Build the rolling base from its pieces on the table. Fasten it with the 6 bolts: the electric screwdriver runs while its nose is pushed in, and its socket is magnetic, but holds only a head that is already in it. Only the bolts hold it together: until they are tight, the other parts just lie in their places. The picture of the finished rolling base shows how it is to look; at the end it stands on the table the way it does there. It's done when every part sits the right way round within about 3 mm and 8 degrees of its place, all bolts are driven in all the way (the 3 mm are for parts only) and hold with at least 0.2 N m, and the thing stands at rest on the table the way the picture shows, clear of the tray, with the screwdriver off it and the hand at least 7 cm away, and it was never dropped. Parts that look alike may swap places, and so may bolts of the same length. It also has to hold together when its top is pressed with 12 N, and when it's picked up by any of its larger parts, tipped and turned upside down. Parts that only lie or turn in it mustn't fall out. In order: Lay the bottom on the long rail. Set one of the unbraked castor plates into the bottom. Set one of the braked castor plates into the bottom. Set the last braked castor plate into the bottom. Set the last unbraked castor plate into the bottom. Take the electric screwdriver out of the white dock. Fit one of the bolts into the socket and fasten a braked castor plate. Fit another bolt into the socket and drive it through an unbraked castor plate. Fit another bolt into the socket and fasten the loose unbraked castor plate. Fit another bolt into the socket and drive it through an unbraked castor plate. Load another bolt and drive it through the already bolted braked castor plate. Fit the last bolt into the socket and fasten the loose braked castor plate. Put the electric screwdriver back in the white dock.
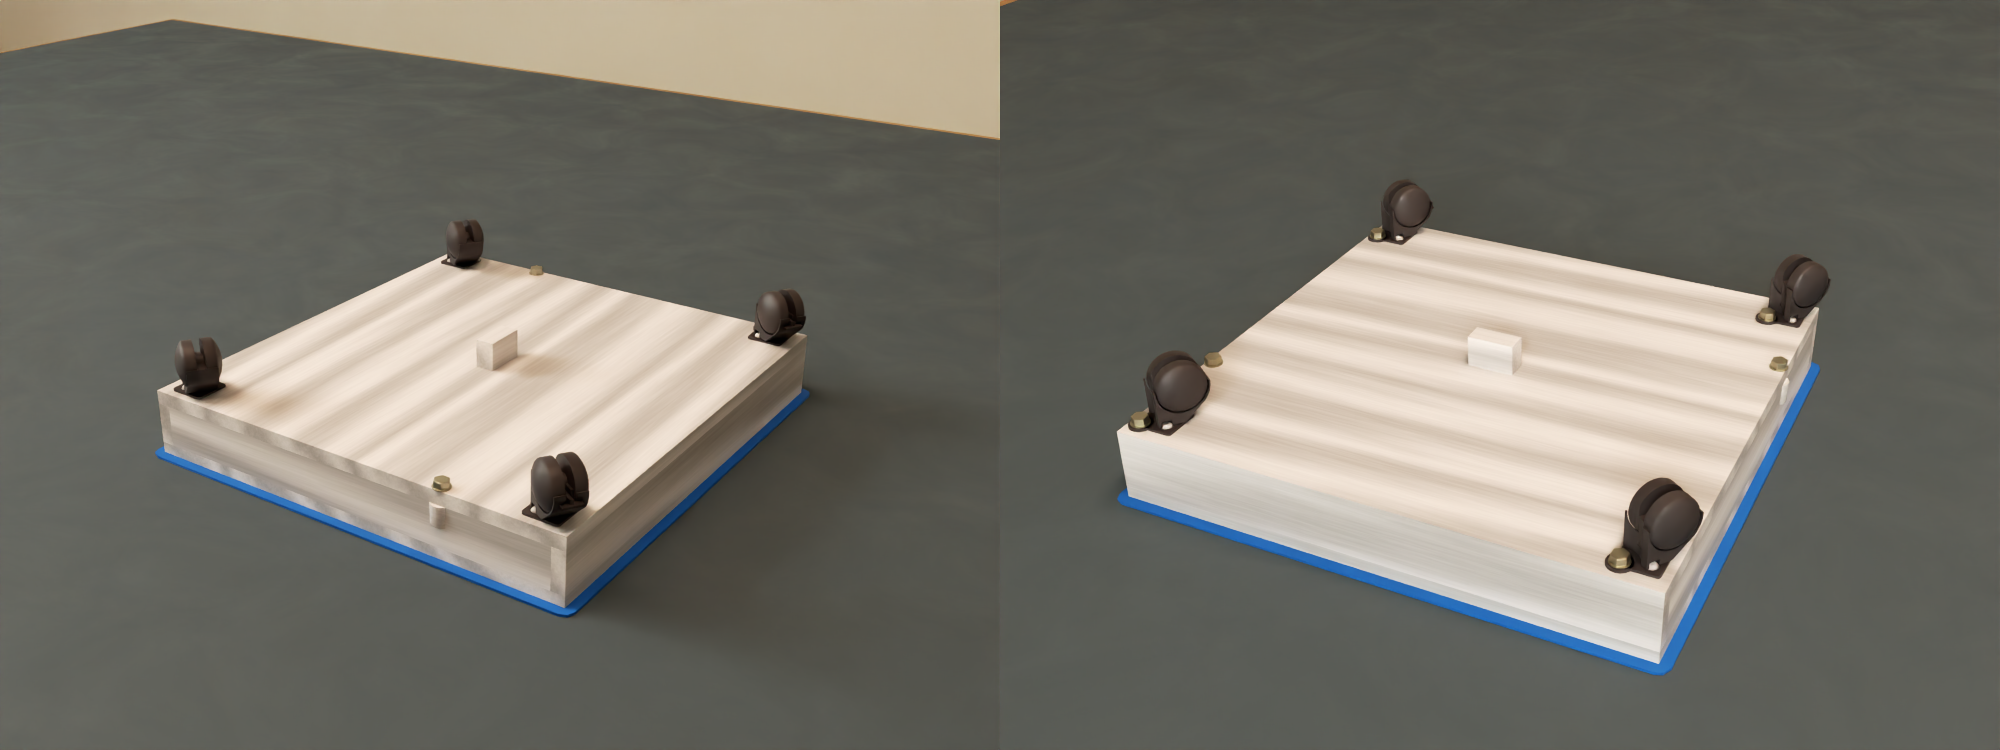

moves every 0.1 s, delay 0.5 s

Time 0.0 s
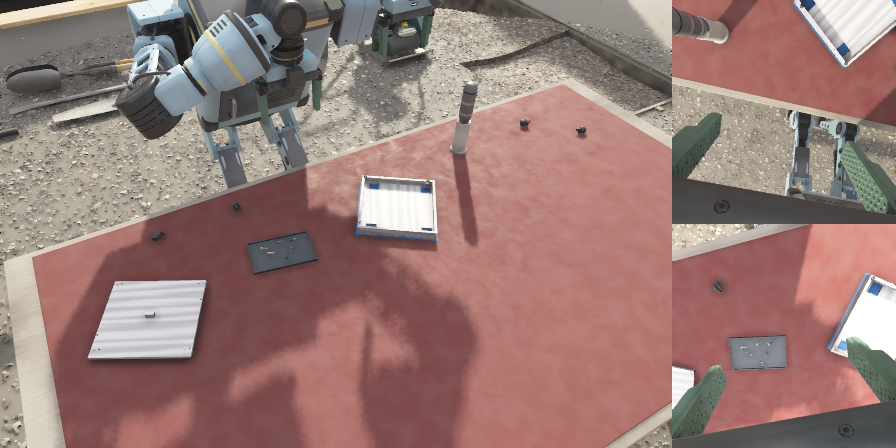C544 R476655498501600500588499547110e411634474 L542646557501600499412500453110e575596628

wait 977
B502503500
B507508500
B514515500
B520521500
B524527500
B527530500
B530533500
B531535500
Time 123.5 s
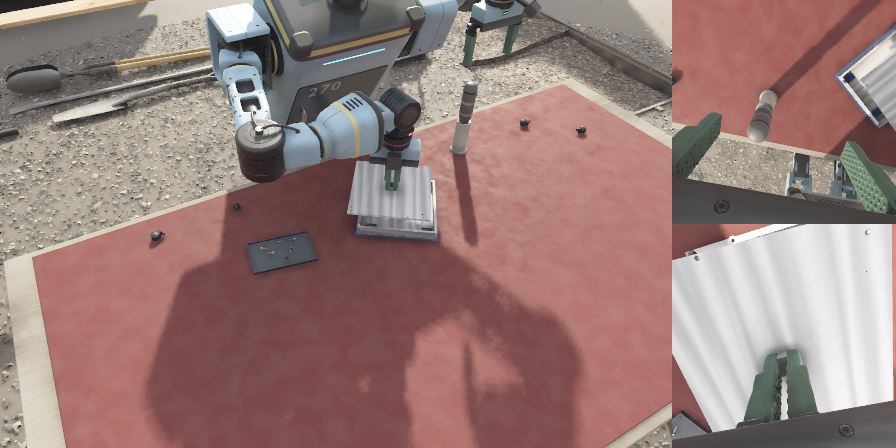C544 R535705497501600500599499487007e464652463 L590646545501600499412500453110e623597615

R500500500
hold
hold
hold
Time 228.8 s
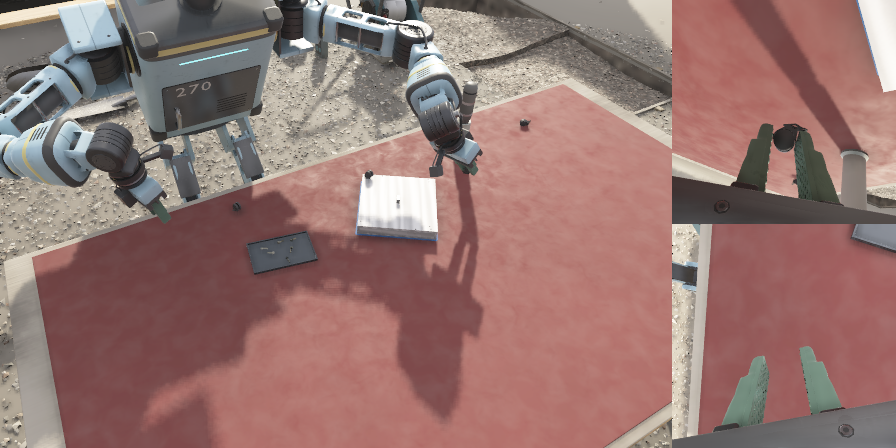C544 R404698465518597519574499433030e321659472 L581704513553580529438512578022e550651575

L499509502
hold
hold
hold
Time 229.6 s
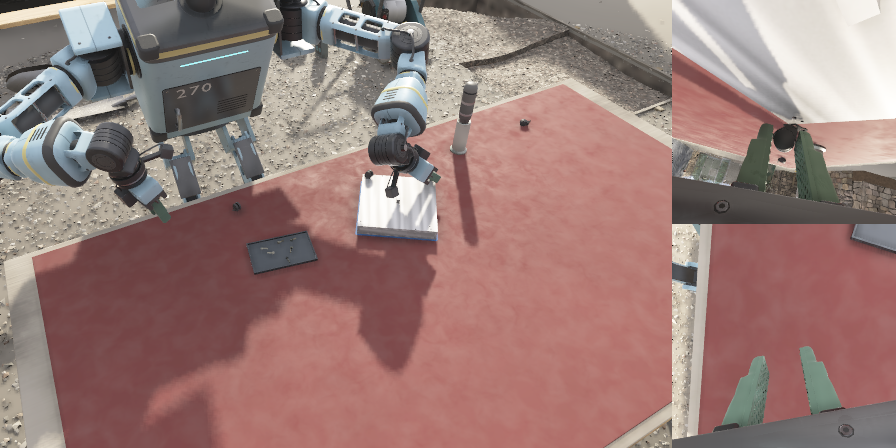C544 R404697465518597518574499433030e321660472 L563713519561568540442505581022e547649567

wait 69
L500502499
L500503498
L500503498
L500503499500499499500
hold
L501502501500500500500
hold
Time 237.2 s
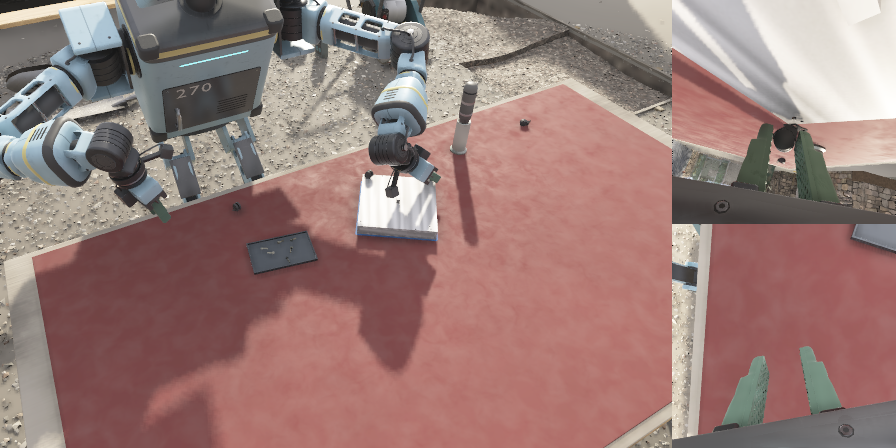C544 R404697465518597519574499433030e321660472 L563714519561569540442505581022e547649567

hold
hold
hold
Le500515505
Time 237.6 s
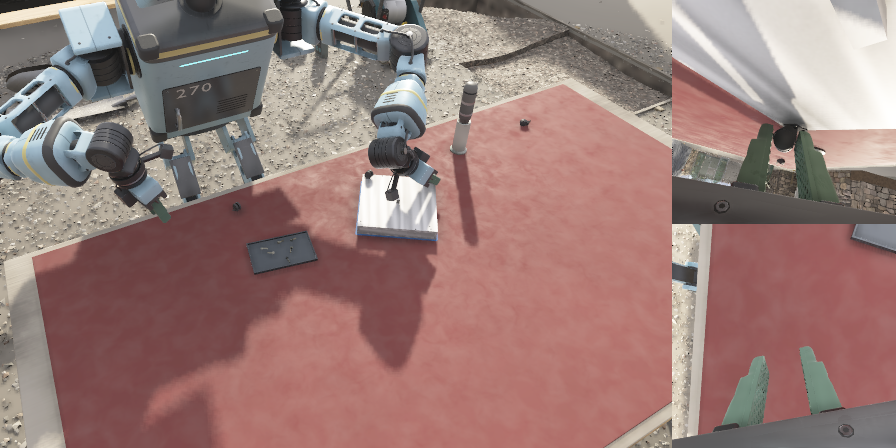C544 R404697465518597519574499433030e321660472 L563715518561568540441505580022e546650566

hold
hold
L500501500500500500497
hold
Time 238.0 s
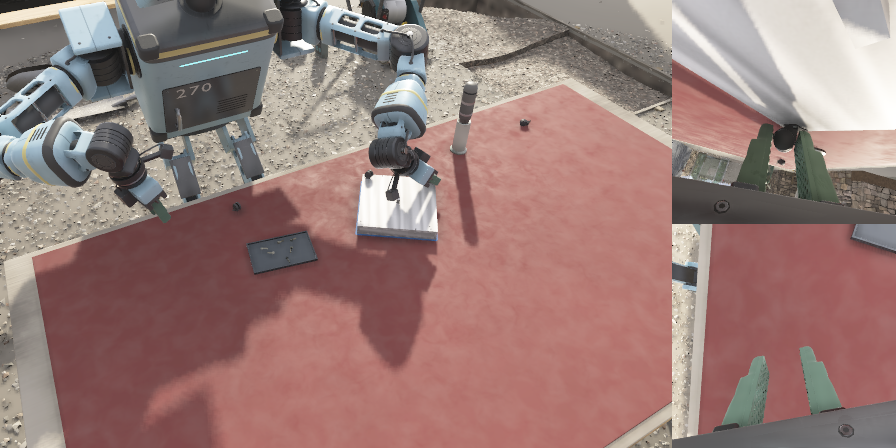C544 R404698465518597519574499433030e321660472 L563715518561568540441505581022e546650567

hold
hold
hold
hold
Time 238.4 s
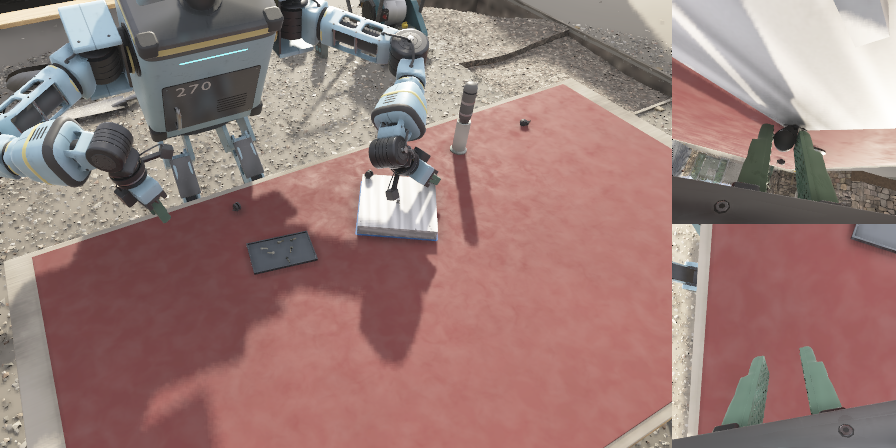C544 R404698465518597519574499433030e321659472 L563715518561568540441505581020e546654568

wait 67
L500500500502497499500
L500499500504493497500
L499498499505491497500
L499497499505491497500
L499498500504493498500
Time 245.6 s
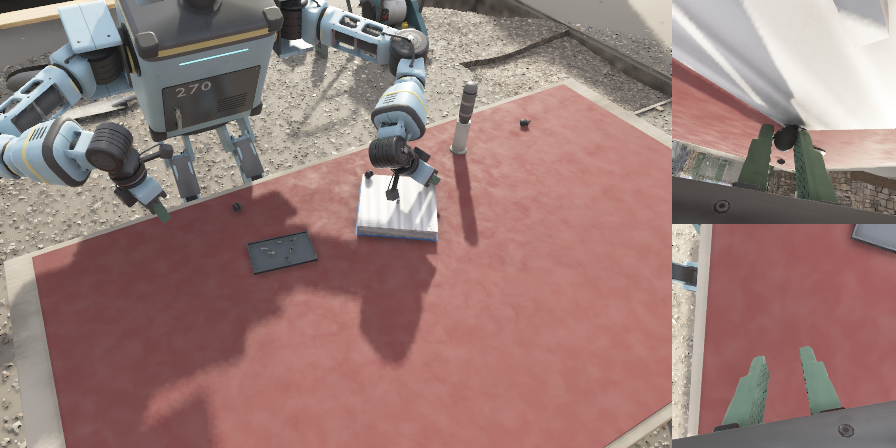C544 R404697465518597519574499433030e321659472 L563715518561568540441505581020e546654568

L500499500
L500499500500500499500
hold
hold
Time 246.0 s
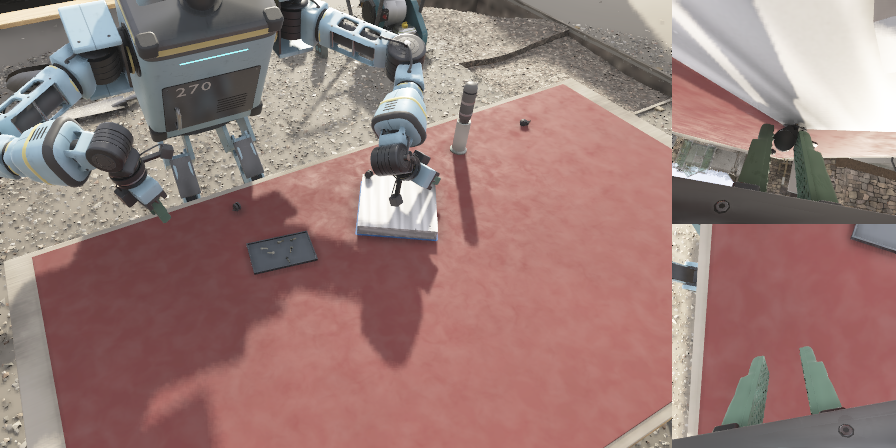C544 R404698465518597519574499433030e321659472 L563715518559564550433503574020e544655564

Le500494498
hold
hold
hold
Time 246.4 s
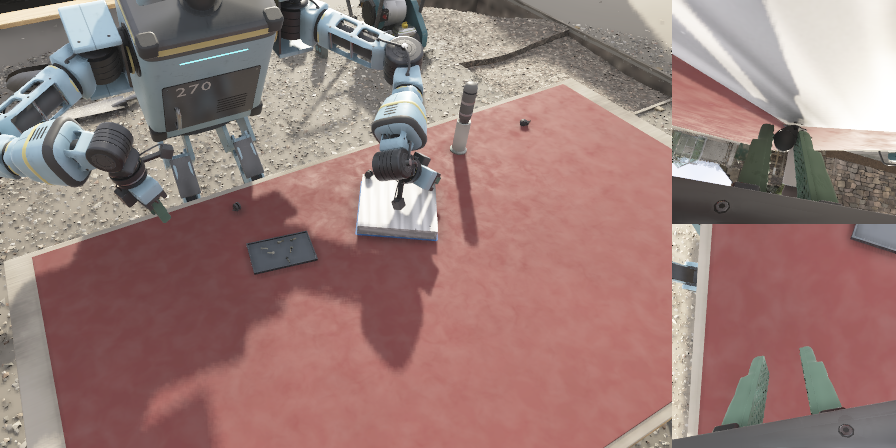C544 R404697465518597518574499433030e321659472 L563714518558561554430503572020e542655561

hold
hold
hold
hold
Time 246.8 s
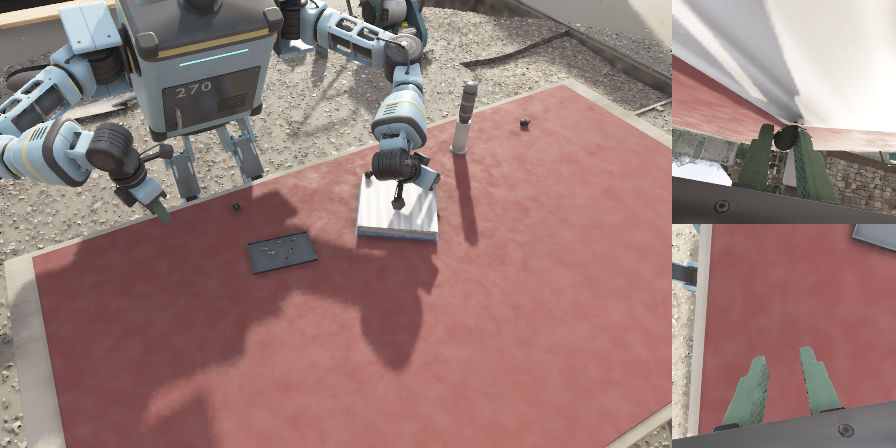C544 R404697465518597519574499433030e321660472 L563714518558561554430503572020e542654560

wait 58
L500501500
L501502500
L500502500
L500502500
L500502500
hold
hold
hold
hold
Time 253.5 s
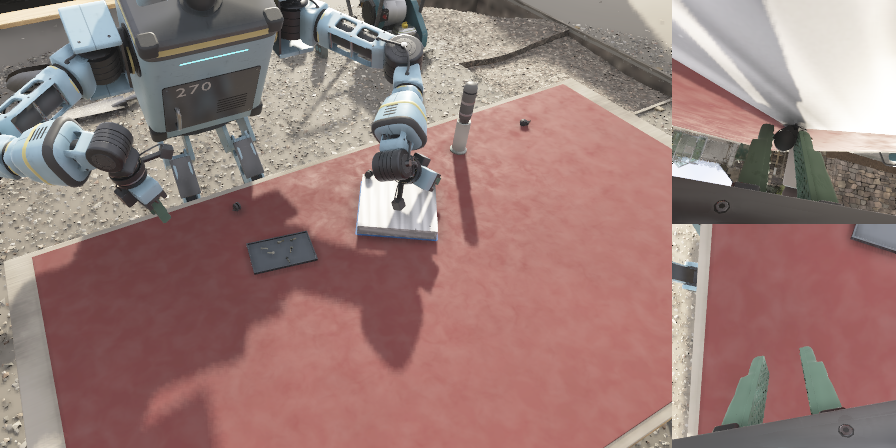C544 R404697465518597519574499433030e321660472 L563715518558561554430503572020e542654560

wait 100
L500500500500500500511
hold
hold
hold
L499498500500500500511
L497490498e500492498
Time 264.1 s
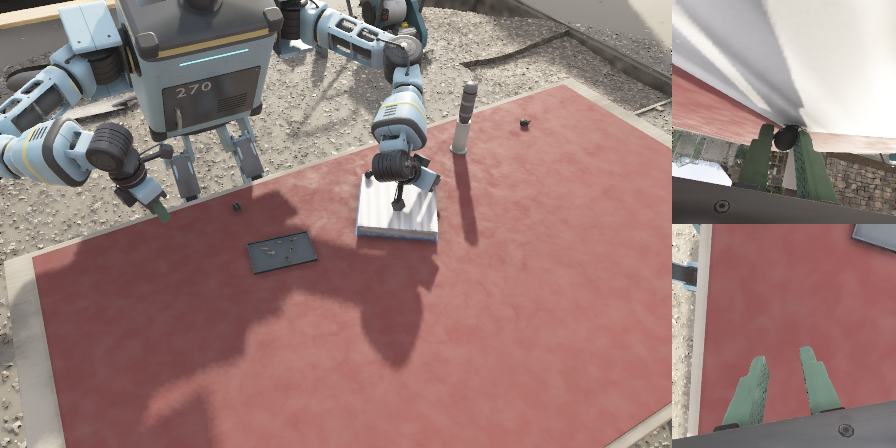C544 R404697465518597519574499433030e321660472 L563715518558561554431503572020e542654560

L494482496e499482495
L488476493e497474492
L480473492498500501500e496471491
L468473490495499504500e496471493
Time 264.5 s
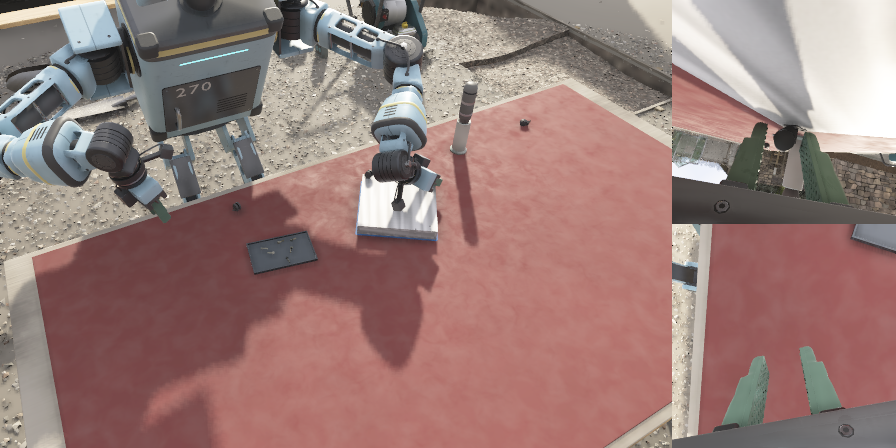C544 R404697465518597519574499433030e321660472 L563715518558561554431503572031e542654560

L458474489493499506500e494470493
L452478489492499507500e491468492
Re500498501 L448481489491499508500e488464491
L445488490490499509500e485465490
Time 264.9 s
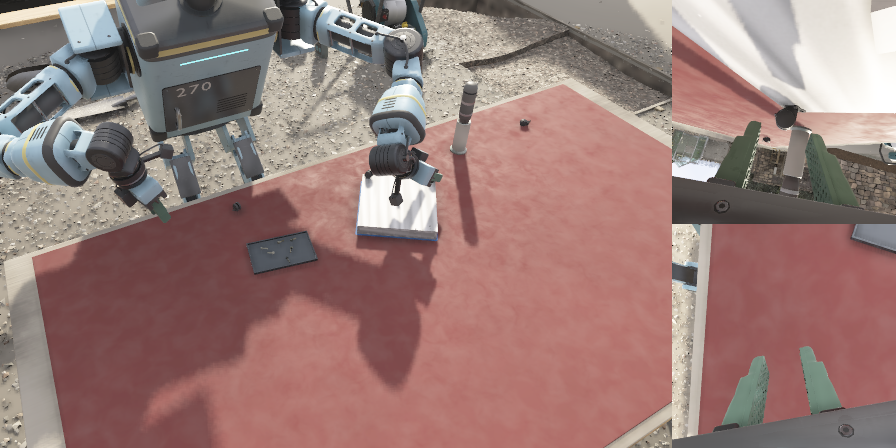C544 R404698465518597518574499433030e321660472 L560709516558562553431503572042e542648558

L444492493490498509500e487473492
L443492493490498509500
L443494492490499509500
L442499492491499509500e489498489
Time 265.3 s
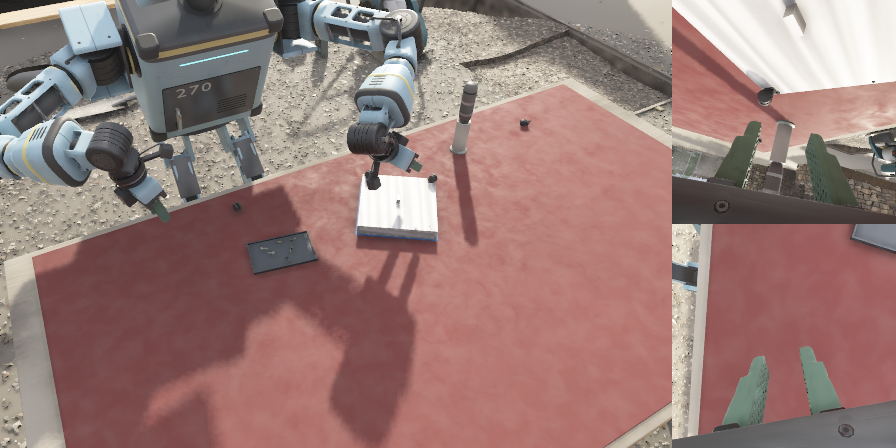C544 R404697465518597518574499433030e321659472 L544697512553570548430505571042e539634555

L443499491491498509500
L442500492491498509500
L442500493490499509500e487498486
L442504493490499509500
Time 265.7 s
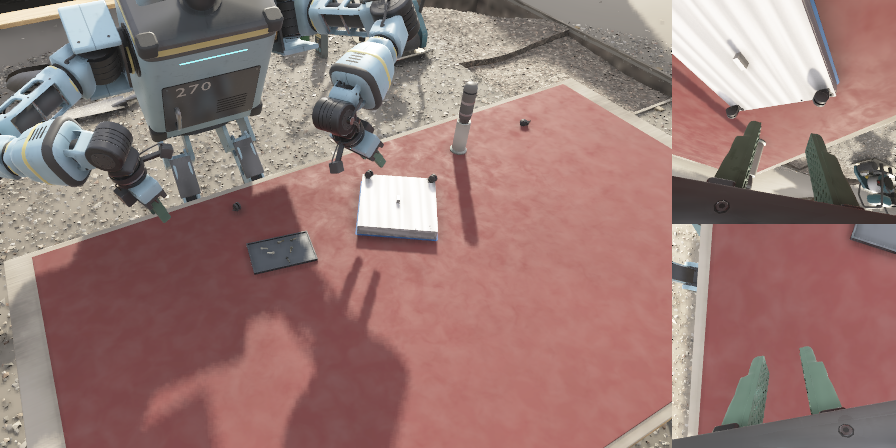C544 R404697465518597518574499433030e321659472 L520692509543582537428506569042e534623552

L441507493490499509500
L442512493491499509500
L444512493491498509500
L444515493491498509500
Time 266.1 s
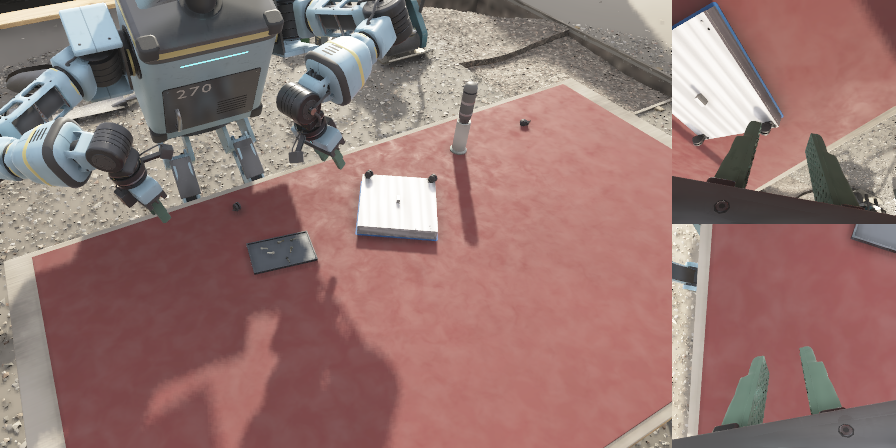C544 R404697465518597519574499433030e321661472 L495692505531591526426506567042e529623547

L445519493490499509500
L449526493491499509500
L456531494492499508500
L469533495495499505500e483519488
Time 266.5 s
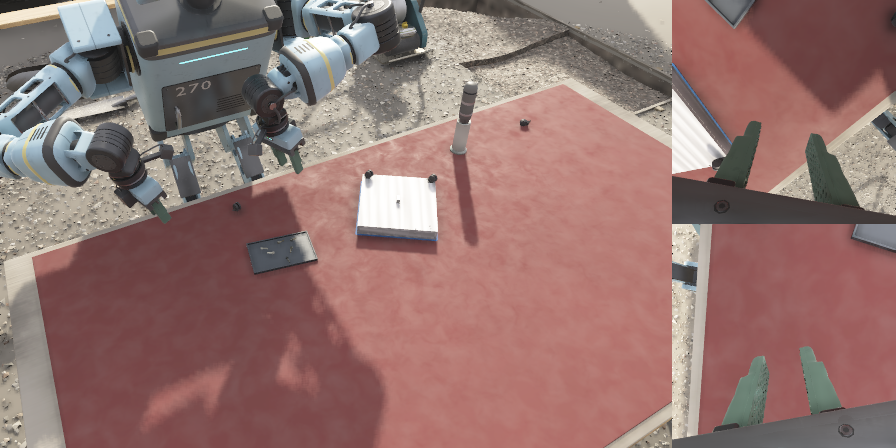C544 R404698465518597519574499433030e321659472 L470695503519597513424506565042e522624539

L482531496497500503500
L492527497
L499521498
L501511499
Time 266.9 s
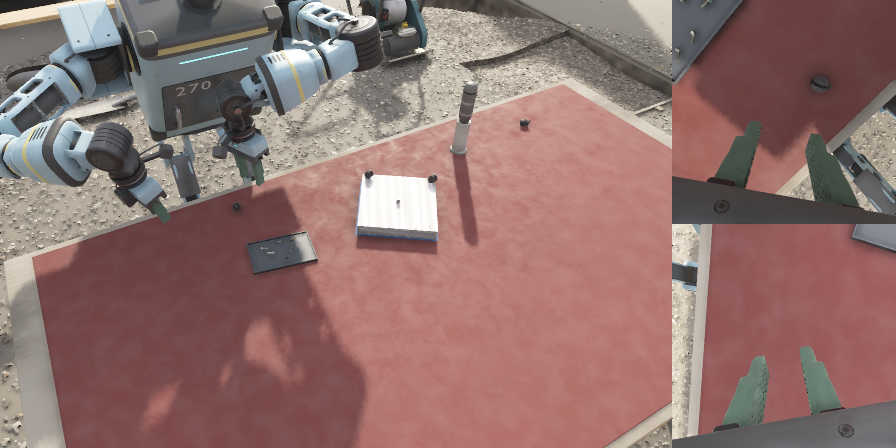C544 R404697465518597518574499433030e321659472 L447703500506600500422505563042e512631531

hold
hold
hold
hold
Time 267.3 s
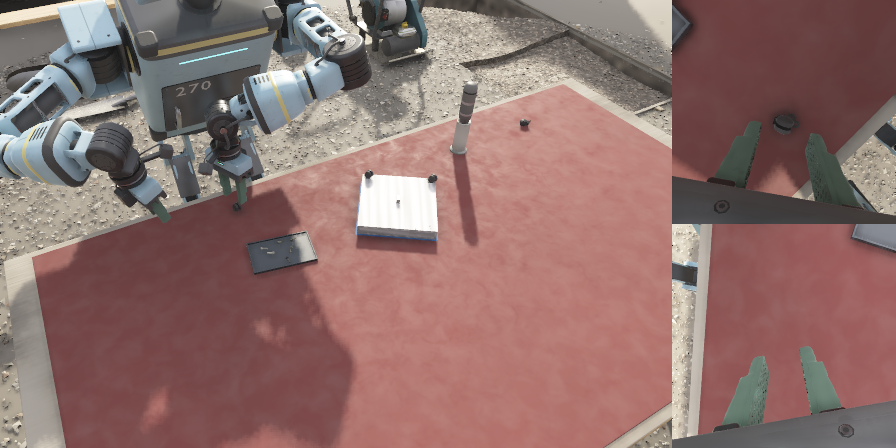C544 R404698465518597518574499433030e321659472 L437716499501600496422504562042e507639527

hold
hold
hold
hold
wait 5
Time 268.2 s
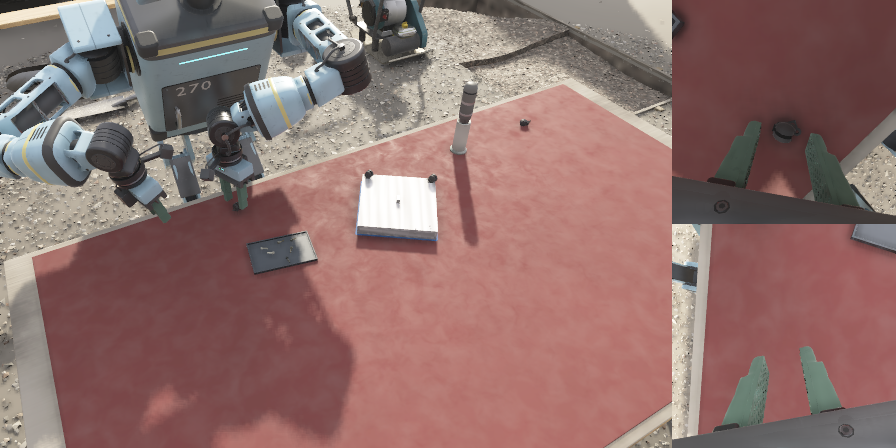C544 R404697465518597518574499433030e321659472 L438718498501600495422504562042e507641527

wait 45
L500501500501500500497
L500504500503500501500
L500507501504500501497
L501509500
L500509500500500500497
L500507500
L500504500500500500497
hold
L500500500500500500497
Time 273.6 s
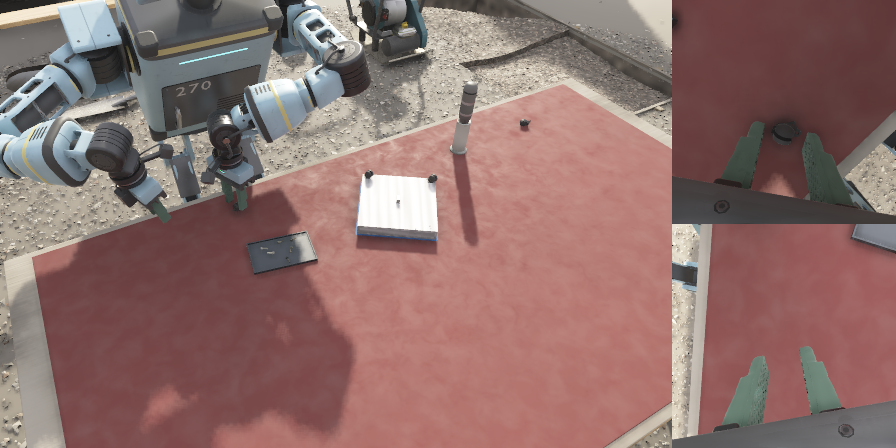C544 R404697465518597518574499433030e321659472 L438720499500600499422501562037e506643527

hold
L500500500500500500497
hold
L500500500500500500497
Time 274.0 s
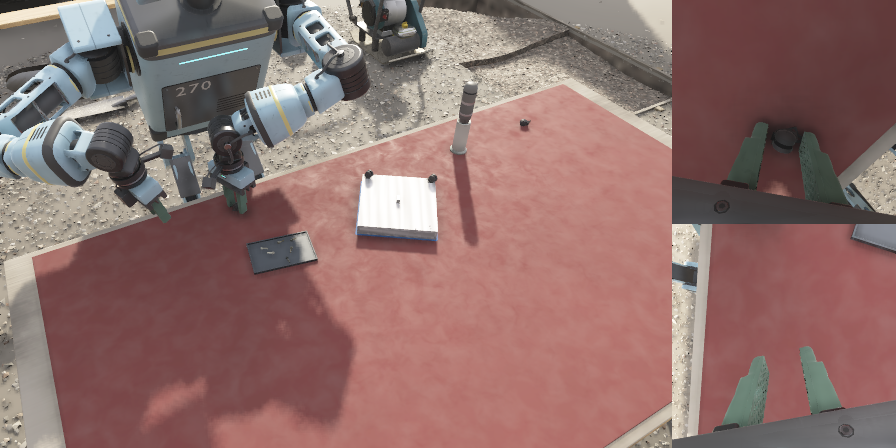C544 R404697465518597518574499433030e321659472 L438723499500600499422501562031e506645527

hold
L500500500500500500497
hold
hold
